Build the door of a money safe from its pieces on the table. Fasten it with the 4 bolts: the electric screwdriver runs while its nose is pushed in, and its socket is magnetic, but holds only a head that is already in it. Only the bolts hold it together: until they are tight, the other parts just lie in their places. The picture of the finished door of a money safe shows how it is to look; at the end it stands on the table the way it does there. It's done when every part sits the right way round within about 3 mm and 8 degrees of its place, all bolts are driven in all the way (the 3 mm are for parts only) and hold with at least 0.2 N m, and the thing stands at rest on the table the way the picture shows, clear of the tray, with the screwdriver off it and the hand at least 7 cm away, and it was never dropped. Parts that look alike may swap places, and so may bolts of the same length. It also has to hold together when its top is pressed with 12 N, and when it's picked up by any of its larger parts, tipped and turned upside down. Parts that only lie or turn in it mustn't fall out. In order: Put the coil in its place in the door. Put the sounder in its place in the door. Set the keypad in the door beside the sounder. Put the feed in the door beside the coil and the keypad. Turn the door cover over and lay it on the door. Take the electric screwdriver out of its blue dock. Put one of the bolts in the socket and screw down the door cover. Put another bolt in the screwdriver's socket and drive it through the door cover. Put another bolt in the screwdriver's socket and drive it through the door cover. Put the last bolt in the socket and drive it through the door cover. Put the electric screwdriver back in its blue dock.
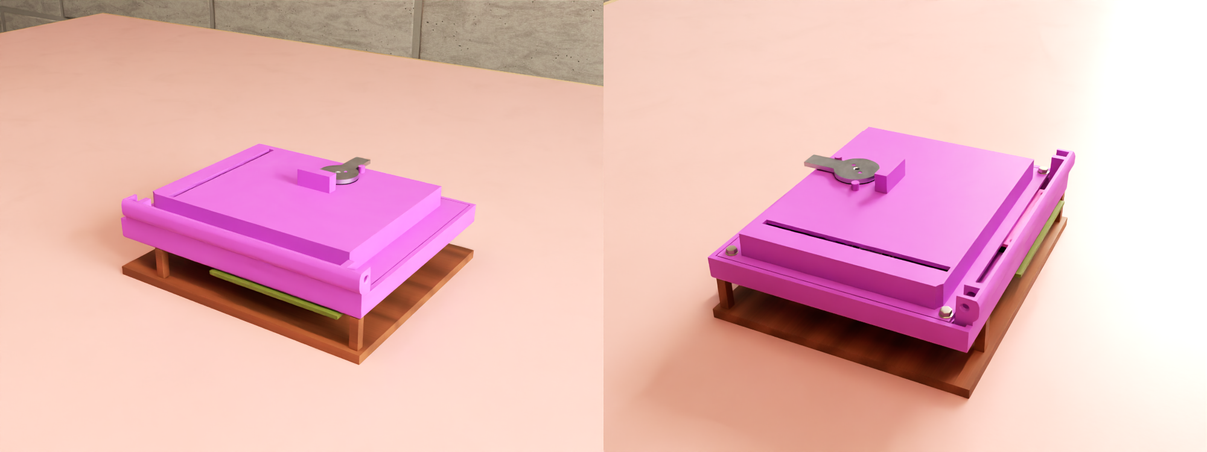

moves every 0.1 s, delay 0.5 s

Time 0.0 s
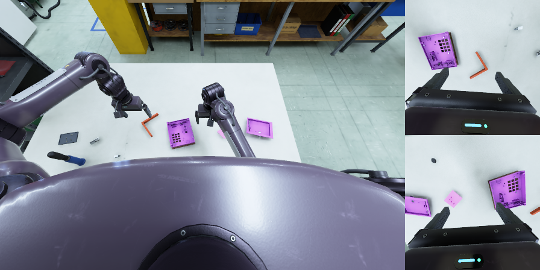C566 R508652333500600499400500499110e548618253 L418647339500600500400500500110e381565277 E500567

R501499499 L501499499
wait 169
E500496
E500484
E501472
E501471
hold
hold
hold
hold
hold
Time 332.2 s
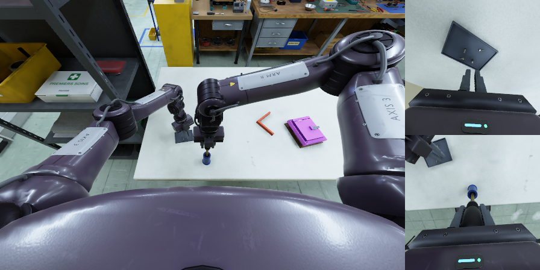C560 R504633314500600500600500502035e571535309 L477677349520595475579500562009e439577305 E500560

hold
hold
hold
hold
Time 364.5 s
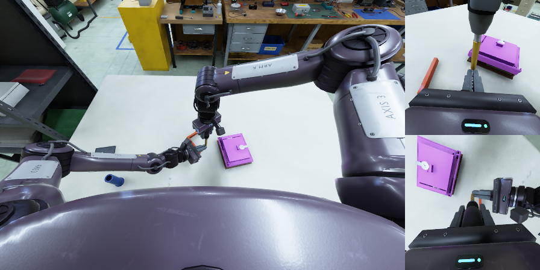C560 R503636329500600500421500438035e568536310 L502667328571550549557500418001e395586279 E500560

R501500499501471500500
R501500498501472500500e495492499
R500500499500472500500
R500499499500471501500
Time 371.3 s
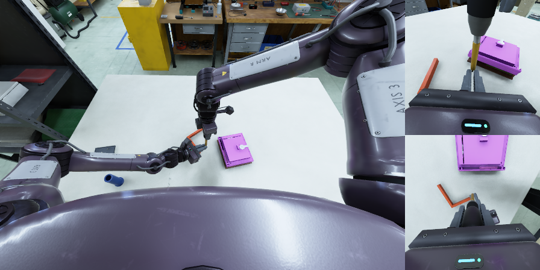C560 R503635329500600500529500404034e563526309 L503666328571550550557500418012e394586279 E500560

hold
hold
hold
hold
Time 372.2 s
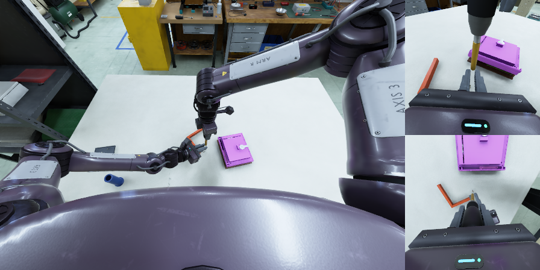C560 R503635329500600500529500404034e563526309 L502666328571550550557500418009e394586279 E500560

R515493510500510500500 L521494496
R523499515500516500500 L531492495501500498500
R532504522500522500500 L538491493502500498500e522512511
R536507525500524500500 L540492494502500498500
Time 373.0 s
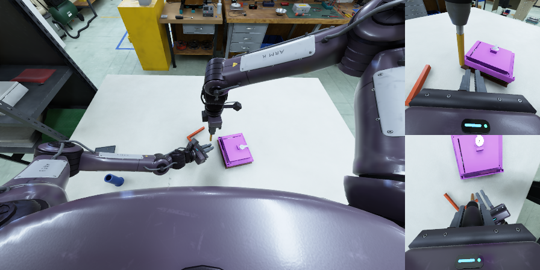C560 R513632336500600500504500400034e572525307 L516663326573547550557500418009e401590282 E500560

R502512502 L510508505
R500510500 L507507504
R500507499 L505505503
R500503499 L503502501
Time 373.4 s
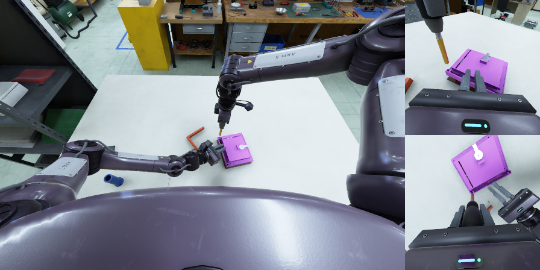C560 R524637345501600500476500403034e576530307 L529663326574544551557500418009e411596285 E500560

hold
R499499498
hold
hold
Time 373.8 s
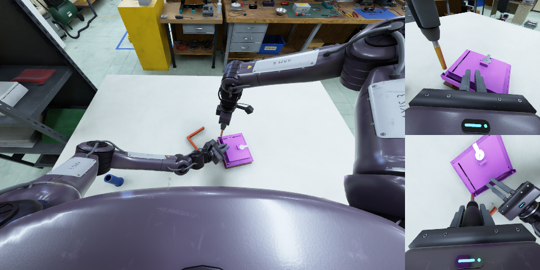C560 R525642346501600500474500404034e576533308 L533666329574544551557500418009e416598286 E500560

hold
R500498499500501500500
hold
hold
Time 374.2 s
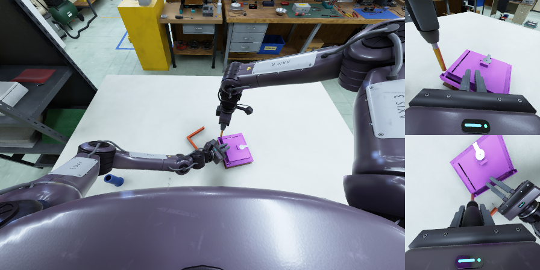C560 R525643346501600500474500403034e576533308 L533666329574544551557500418009e416598286 E500560

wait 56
R500499498 L500500499
R500501498
L500501499
R500501499
R500502499501499500500 L500501499
R500503499
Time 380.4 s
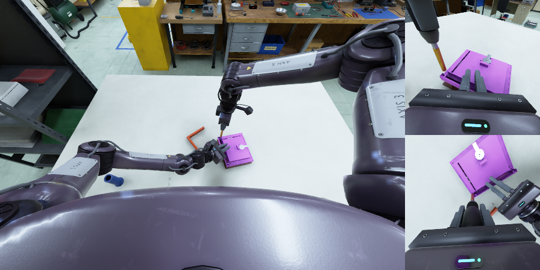C560 R525642346501600500473500404034e576533308 L533666329574544551557500418009e416598286 E500560

R500502499 L500501499
R500501499
R500501499
L500501500
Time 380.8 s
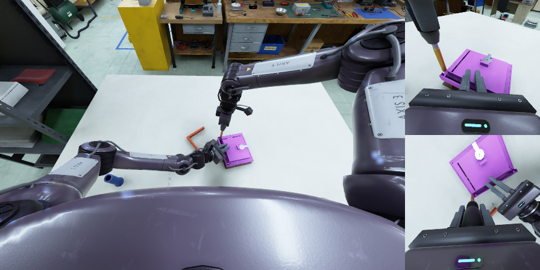C560 R525644346501600500473500404034e576534308 L533667329574544551557500418009e417598286 E500560

R499499499 L500501500501499500500
R499499499 L500501499
hold
L499501499
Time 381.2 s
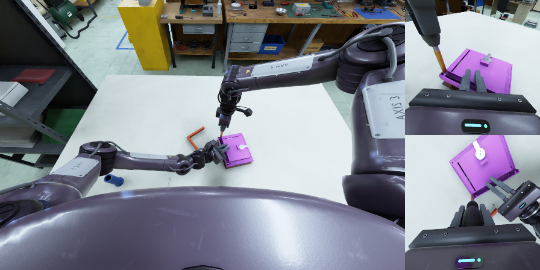C560 R525645346501600501474501403034e576535308 L533668329574544551557500418009e417598285 E500560

R501499499
hold
L500500499
R501498498
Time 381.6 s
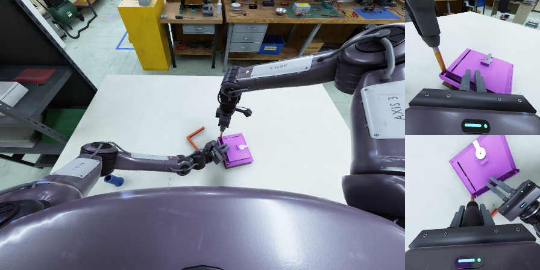C560 R525646346501600501474501403034e576535308 L533668329573543552558501418009e418599285 E500560

L500500498
R500499498
R499499498 L500500499
hold
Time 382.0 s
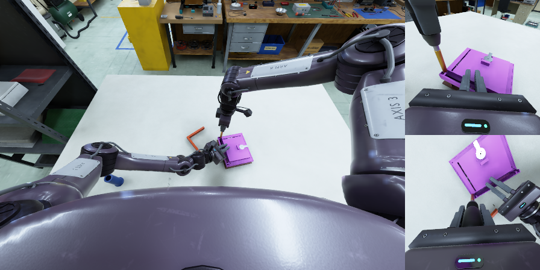C560 R525646346500600501474501403034e576535308 L533669329573543552558501418009e418599285 E500560

R499499499 L500500499
hold
R500499499 L499500499
R500500499
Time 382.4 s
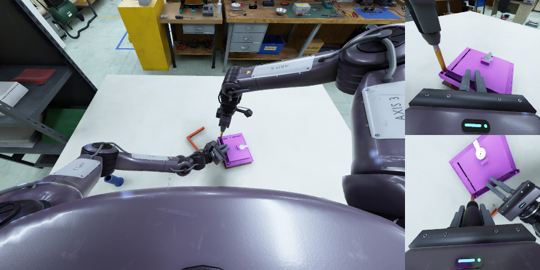C560 R526646346500600501474501403034e576535308 L533669329573543552558501418009e418599285 E500560

hold
L500500499
hold
hold
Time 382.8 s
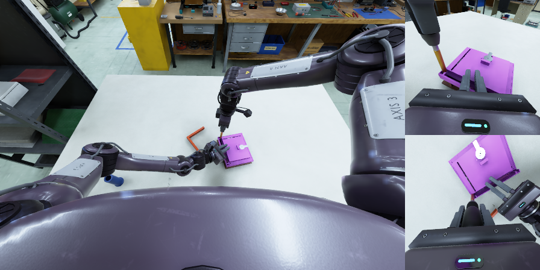C560 R525646346501600501474501403034e576535308 L533669329573543552558501418009e418599285 E500560

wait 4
R500499499 L500501499
R500502499 L500503499
R500504499 L499504499
R500505499 L499505498
R500505499 L499506498
R500507499
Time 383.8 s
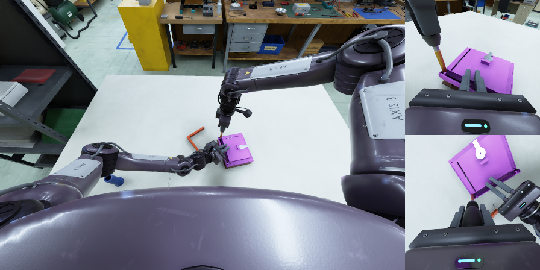C560 R525647346500600501474501403034e576536308 L533669329574543552558501418009e418599285 E500560

hold
L499507499
R501505500
hold
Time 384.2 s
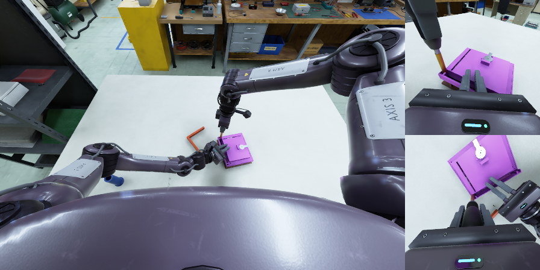C559 R525648346501600501474501403034e575537309 L534669330574542553558501418009e419600285 E500560

R500506499
R501505499
R501506498 L498507499
hold
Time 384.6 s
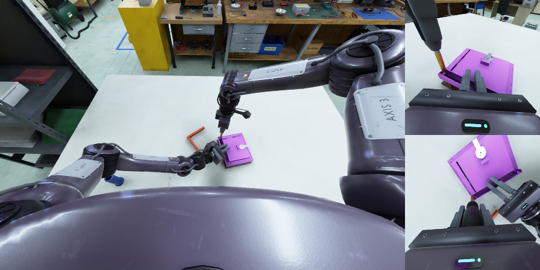C559 R526649347501600501474501403034e575538310 L534669330574541553558501418009e419600286 E500560

hold
hold
hold
hold
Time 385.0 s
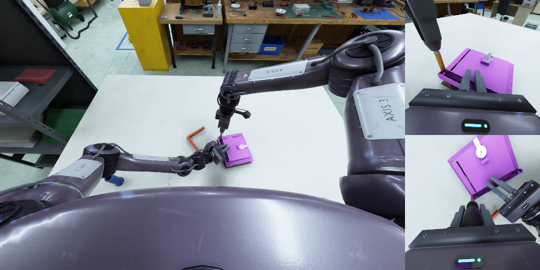C559 R525649347501600501474501403034e575538310 L534669330574541553558501418009e419600286 E500560

hold
hold
hold
R501507498 L498508499
